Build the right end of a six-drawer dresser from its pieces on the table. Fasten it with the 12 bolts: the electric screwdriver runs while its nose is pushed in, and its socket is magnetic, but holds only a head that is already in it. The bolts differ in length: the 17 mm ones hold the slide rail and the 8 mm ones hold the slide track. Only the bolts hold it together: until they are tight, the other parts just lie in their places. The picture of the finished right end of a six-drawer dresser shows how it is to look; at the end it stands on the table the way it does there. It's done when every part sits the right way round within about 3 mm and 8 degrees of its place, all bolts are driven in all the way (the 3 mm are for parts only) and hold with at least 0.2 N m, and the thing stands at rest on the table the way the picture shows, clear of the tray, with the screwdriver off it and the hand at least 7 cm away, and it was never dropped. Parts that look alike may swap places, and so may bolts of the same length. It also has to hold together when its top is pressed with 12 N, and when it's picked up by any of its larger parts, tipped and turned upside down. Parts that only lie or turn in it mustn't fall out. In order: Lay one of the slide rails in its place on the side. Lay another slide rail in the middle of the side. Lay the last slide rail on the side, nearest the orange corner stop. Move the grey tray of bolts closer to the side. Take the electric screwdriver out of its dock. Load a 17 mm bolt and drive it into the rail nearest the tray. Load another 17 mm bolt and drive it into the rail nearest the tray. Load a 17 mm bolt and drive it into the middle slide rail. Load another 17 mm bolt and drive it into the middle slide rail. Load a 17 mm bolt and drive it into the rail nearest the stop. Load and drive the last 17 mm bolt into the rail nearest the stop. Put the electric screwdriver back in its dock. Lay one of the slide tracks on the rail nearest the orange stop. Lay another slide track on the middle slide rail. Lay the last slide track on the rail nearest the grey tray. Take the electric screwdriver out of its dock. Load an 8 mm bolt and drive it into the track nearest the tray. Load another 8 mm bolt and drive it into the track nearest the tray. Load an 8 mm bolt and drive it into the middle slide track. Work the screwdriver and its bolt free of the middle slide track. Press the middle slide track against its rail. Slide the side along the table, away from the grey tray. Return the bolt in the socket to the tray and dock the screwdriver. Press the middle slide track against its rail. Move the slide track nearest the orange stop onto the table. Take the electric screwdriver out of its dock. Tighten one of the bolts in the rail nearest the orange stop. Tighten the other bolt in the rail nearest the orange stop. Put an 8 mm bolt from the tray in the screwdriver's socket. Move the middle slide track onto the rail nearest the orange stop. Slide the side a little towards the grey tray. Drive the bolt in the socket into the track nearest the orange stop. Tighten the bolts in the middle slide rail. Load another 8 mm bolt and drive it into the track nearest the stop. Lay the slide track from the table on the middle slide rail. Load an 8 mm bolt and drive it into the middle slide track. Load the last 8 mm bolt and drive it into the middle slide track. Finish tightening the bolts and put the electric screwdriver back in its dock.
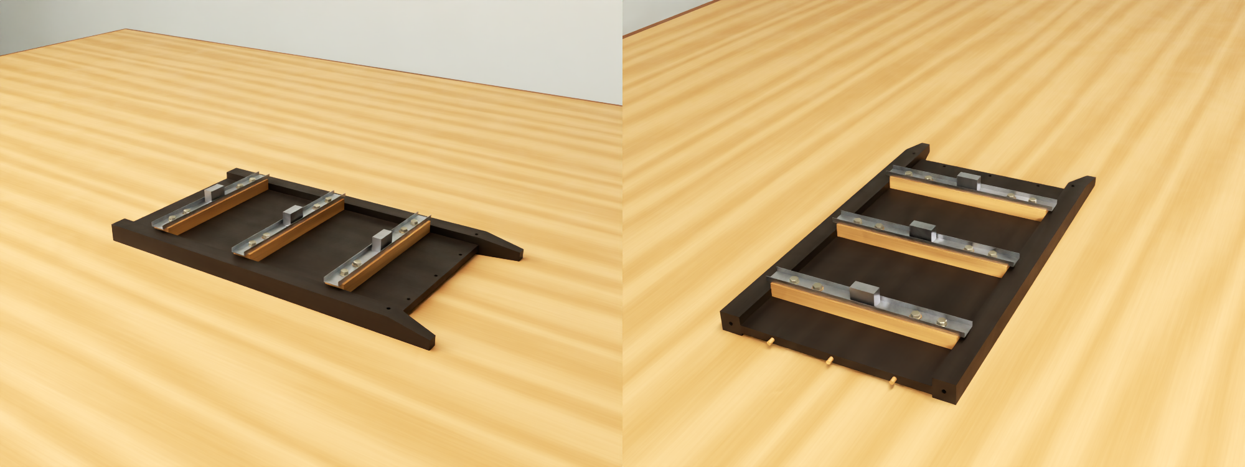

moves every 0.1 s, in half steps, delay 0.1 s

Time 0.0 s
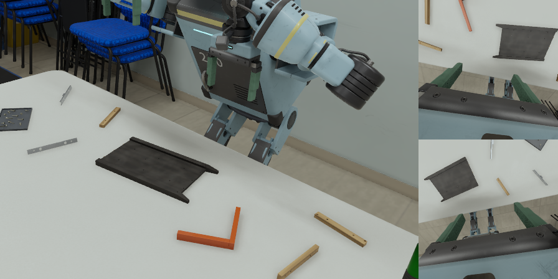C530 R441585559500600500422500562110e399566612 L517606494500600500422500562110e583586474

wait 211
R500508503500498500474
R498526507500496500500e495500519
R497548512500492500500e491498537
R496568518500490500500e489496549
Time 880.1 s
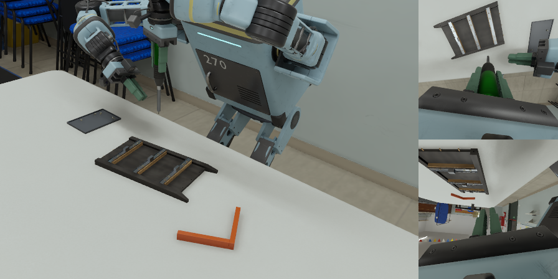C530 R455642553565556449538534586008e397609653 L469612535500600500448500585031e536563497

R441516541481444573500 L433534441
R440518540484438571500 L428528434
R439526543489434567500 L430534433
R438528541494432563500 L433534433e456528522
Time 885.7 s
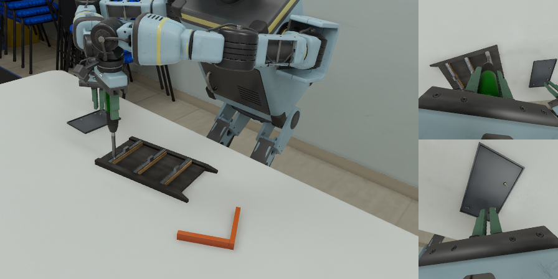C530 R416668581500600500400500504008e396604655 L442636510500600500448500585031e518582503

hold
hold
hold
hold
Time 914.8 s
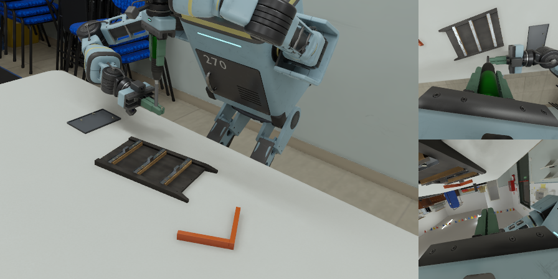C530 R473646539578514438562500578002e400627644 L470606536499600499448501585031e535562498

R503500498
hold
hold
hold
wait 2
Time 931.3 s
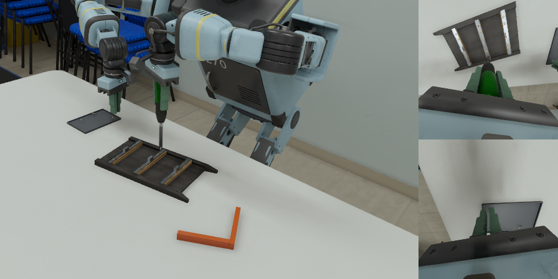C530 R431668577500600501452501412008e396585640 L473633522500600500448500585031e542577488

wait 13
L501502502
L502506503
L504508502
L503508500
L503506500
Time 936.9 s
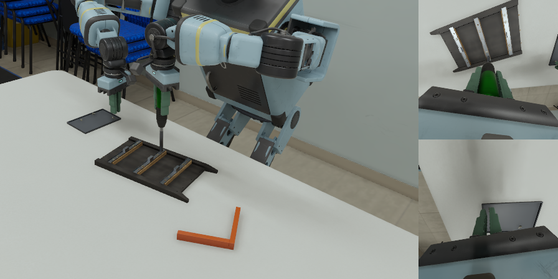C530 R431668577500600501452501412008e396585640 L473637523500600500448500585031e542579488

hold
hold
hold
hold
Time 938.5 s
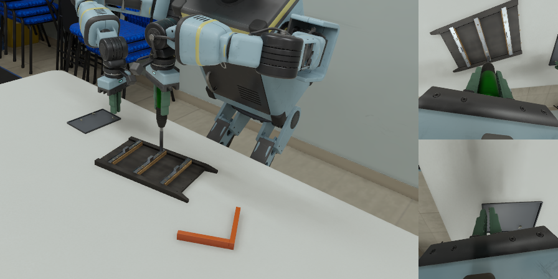C530 R431668577500600501452501412008e396585640 L473637523500600500448500585031e542579488

L504498502
L502498503
L498498501
L497498502
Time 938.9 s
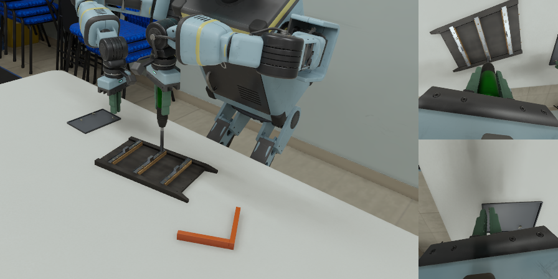C530 R431668577500600501452501412008e396585640 L474637523500600500448500585031e542579487

L496498501
L497500500
L498500497
hold
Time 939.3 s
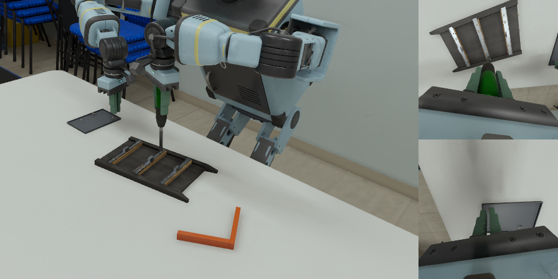C530 R431668577500600501452501412008e396585640 L473637523501600500448500585031e541579488

L500500497
L503500498
L504500499
L502500503
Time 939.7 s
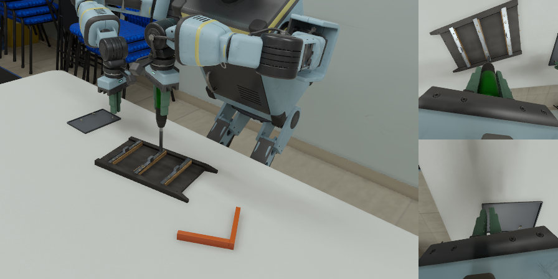C530 R431668577500600501452501412008e396585640 L473637523500600500448500585031e541579488

L500502503
hold
hold
hold
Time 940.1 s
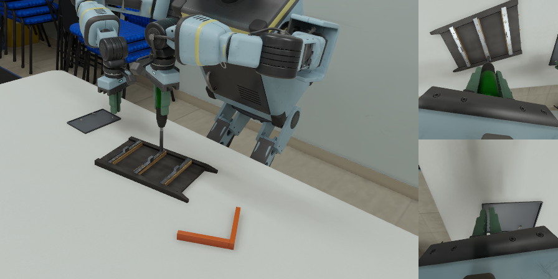C530 R431668577500600501452501412008e396585640 L473637523501600500448501585031e541579488

hold
hold
hold
hold
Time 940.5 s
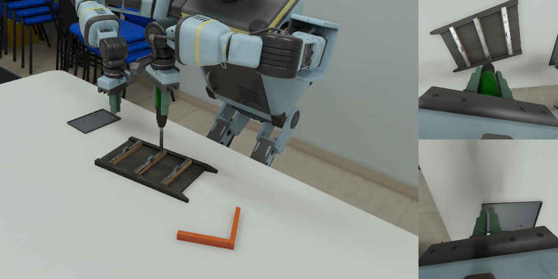C530 R431668577500600501452501412008e396585640 L473637523501600500448500585031e541579488

hold
hold
hold
hold
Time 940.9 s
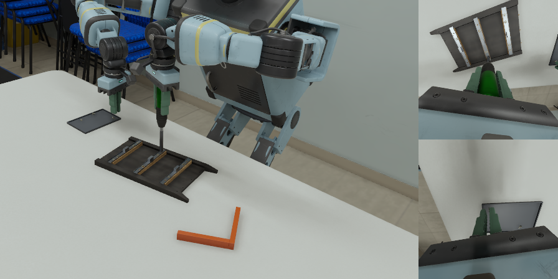C530 R431668577500600501452501412008e396585640 L473637523501600500448500585031e541579488

hold
hold
hold
hold
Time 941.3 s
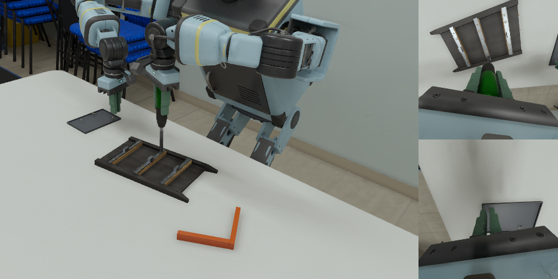C530 R431668577500600501452501412008e396585640 L473637523501600500448500585031e541579488

hold
hold
hold
hold
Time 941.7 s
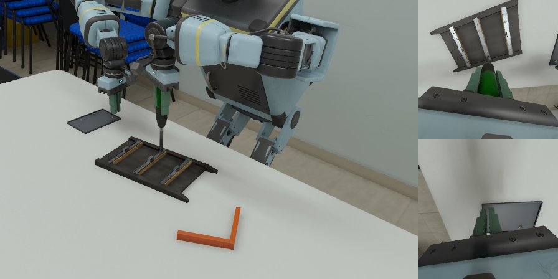C530 R431668577500600501452501412008e396585640 L473637523501600500448500585031e541579488

hold
hold
hold
hold
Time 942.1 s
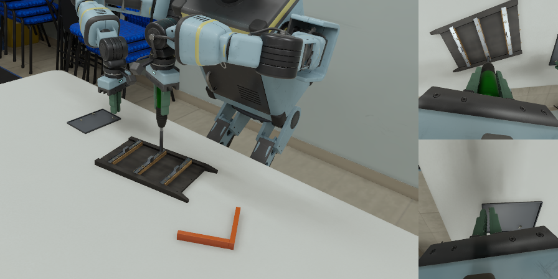C530 R431668577500600501452501412008e396585640 L473637523501600500448500585031e541579488

hold
hold
hold
hold
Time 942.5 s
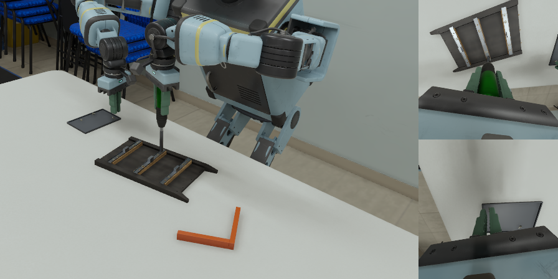C530 R431668577500600501452501412008e396585640 L473637523501600500448500585031e541579488

hold
hold
hold
hold
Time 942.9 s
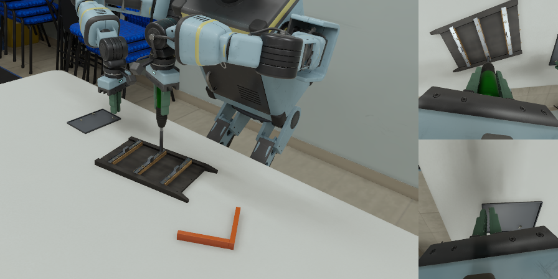C530 R431668577500600501452501412008e396585640 L473637523501600500448500585031e541579488

hold
hold
hold
hold
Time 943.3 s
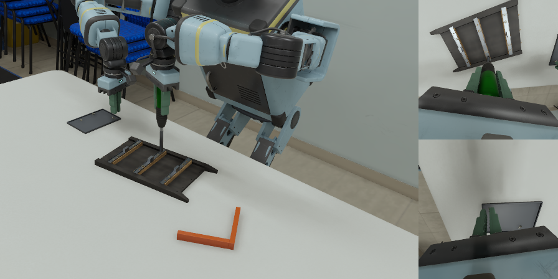C530 R431668577500600501452501412008e396585640 L473637523501600500448500585031e541579488

hold
hold
hold
hold
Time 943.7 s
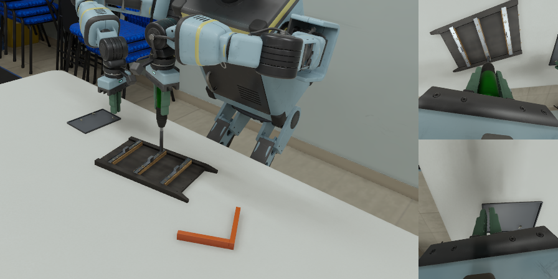C530 R431668577500600501452501412008e396585640 L473637523501600500448500585031e541579488

hold
hold
hold
hold
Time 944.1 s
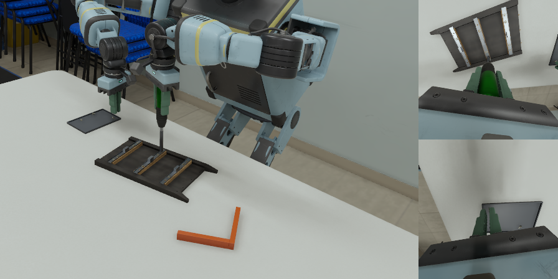C530 R431668577500600501452501412008e396585640 L473637523501600500448500585031e541579488

L500500500
L502500499
L503500500
hold
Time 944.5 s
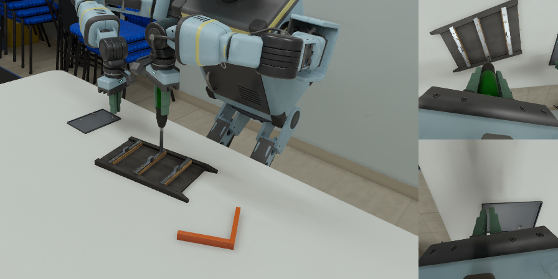C530 R431668577500600501452501412008e396585640 L474637523500600500448500585031e542579488

L501500504
hold
L497498502
L494500502
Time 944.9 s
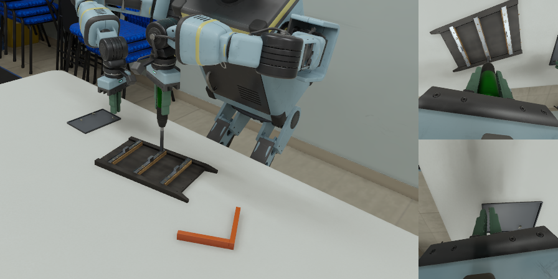C530 R431668577500600501452501412008e396585640 L474637523500600499448501585031e542579488

L494500499
L498502497
L499502496
hold
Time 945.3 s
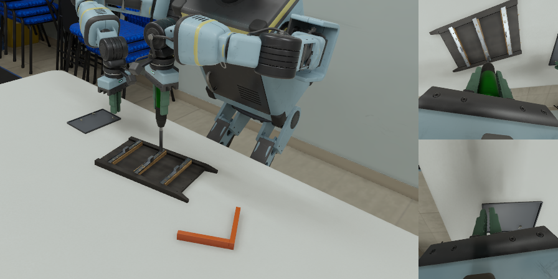C530 R431668577500600501452501412008e396585640 L473637523501600500448500585031e541579488

L502502499
hold
hold
hold
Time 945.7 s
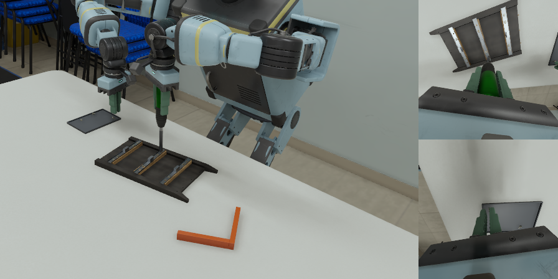C530 R431668577500600501452501412008e396585640 L473637523500600500448500585031e541579488

hold
hold
hold
hold
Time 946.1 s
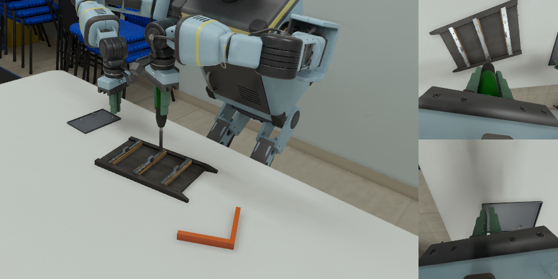C530 R431668577500600501452501412008e396585640 L473637523500600500448500585031e541579488

hold
hold
hold
hold
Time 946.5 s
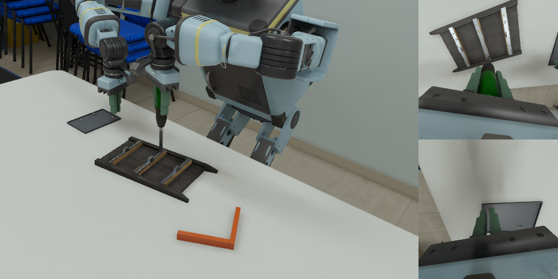C530 R431668577500600501452501412008e396585640 L473637523500600500448500585031e541579488

hold
hold
hold
hold
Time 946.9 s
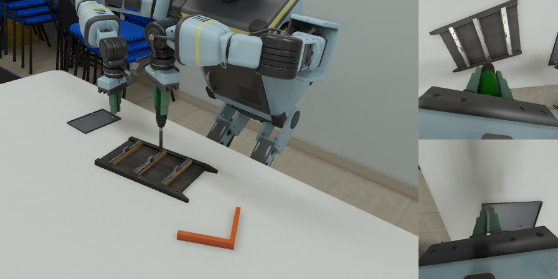C530 R431668577500600501452501412008e396585640 L473637523500600500448500585031e541579488

hold
hold
hold
hold
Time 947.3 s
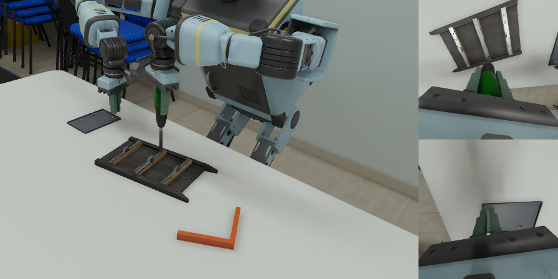C530 R431668577500600501452501412008e396585640 L473637523500600500448500585031e541579488

hold
hold
hold
hold
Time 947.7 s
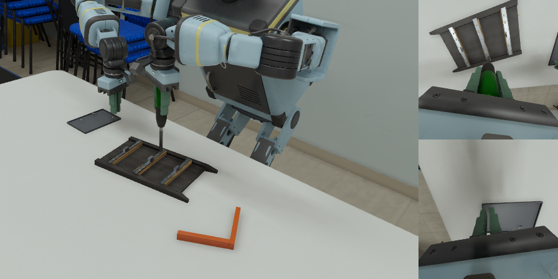C530 R431668577500600501452501412008e396585640 L473637523500600500448500585031e541579488

hold
hold
hold
hold
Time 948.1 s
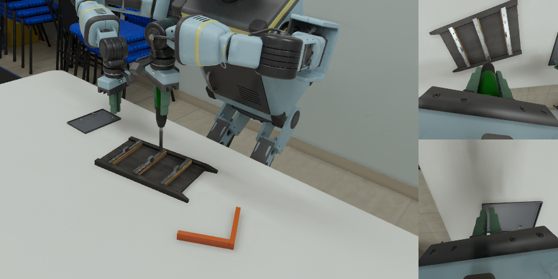C530 R431668577500600501452501412008e396585640 L473637523500600500448500585031e541579488

hold
hold
hold
hold
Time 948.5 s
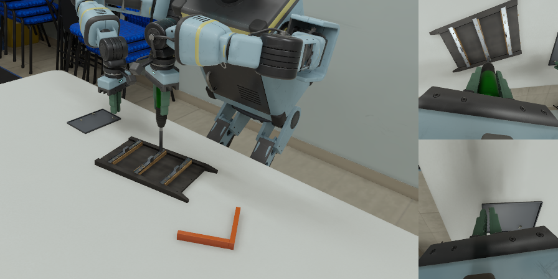C530 R431668577500600501452501412008e396585640 L473637523500600500448500585031e541579488

hold
hold
hold
hold
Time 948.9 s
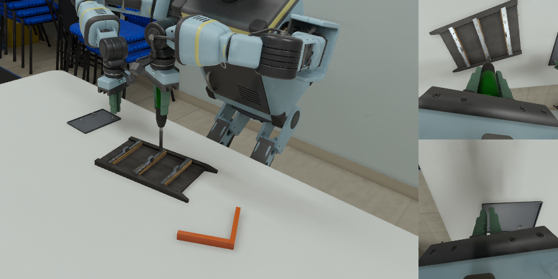C530 R431668577500600501452501412008e396585640 L473637523500600500448500585031e541579488

hold
hold
hold
hold
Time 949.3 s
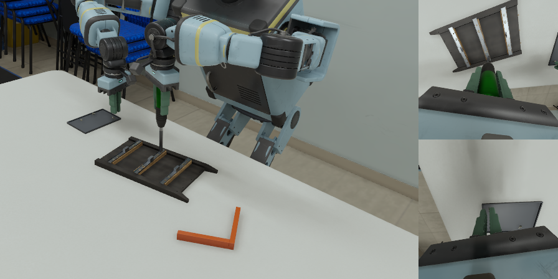C530 R431668577500600501452501412008e396585640 L473637523500600500448500585031e541579488

hold
hold
hold
hold
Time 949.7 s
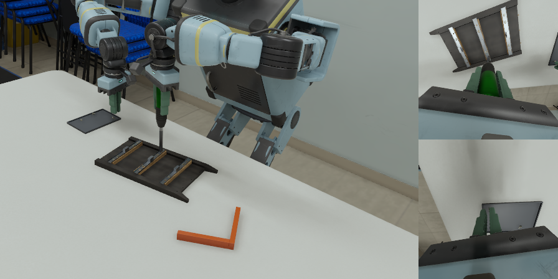C530 R431668577500600501452501412008e396585640 L473637523500600500448500585031e541579488

hold
hold
hold
hold
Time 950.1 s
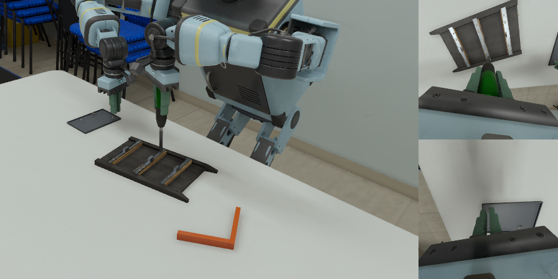C530 R431668577500600501452501412008e396585640 L473637523500600500448500585031e541579488

hold
hold
hold
hold
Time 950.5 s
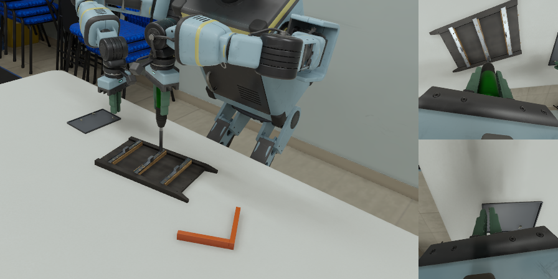C530 R431668577500600501452501412008e396585640 L473637523500600500448500585031e541579488

hold
hold
hold
hold
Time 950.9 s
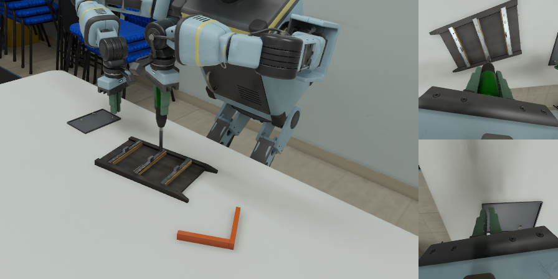C530 R431668577500600501452501412008e396585640 L473637523500600500448500585031e541579488

hold
hold
hold
hold
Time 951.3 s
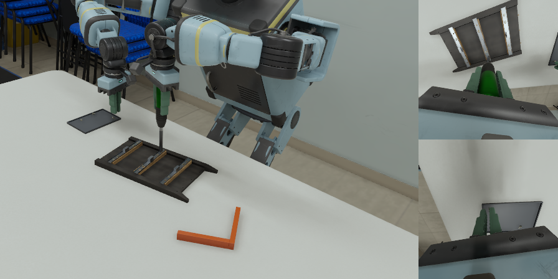C530 R431668577500600501452501412008e396585640 L473637523500600500448500585031e541579488

hold
hold
hold
hold
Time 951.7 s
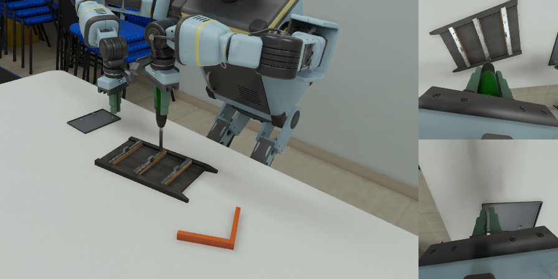C530 R431668577500600501452501412008e396585640 L473637523500600500448500585031e541579488

hold
hold
hold
hold
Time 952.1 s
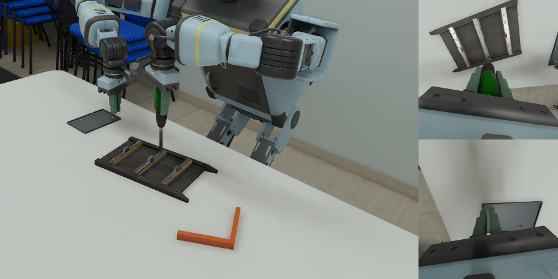C530 R431668577500600501452501412008e396585640 L473637523500600500448500585031e541579488

hold
hold
hold
hold
